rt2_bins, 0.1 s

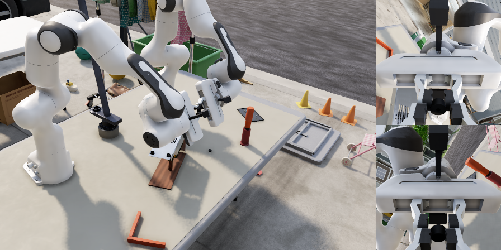R 491 40 306, 0 100 -1, 51 0 -86, 14. L 491 64 306, 0 -100 0, -50 0 87, 24. Camera 1164 -1007 1012, -48 70 -53, 80 59 6

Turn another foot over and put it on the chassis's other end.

0 127 125 128 127 128 128 254 128 131 128 128 128 128 159
